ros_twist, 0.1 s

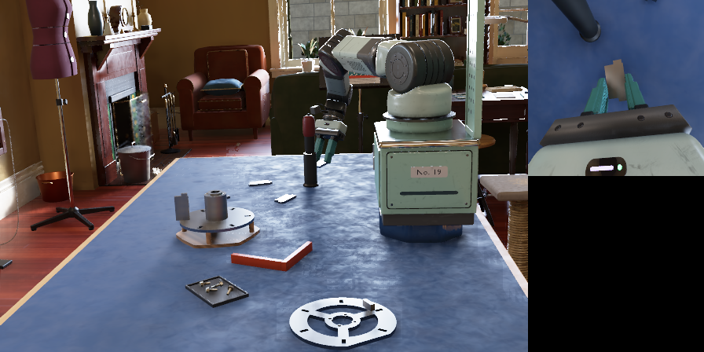R 248 -546 53, 27 43 -86, 86 -52 1, 32. Camera 162 1527 528, 13 -96 -25, -99 -12 -5

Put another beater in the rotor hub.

twist: {linear: {x: 0.189, y: 0.044, z: 0.050}, angular: {x: -0.71, y: 0.38, z: 0.05}}
gripper: {position: 0.000}
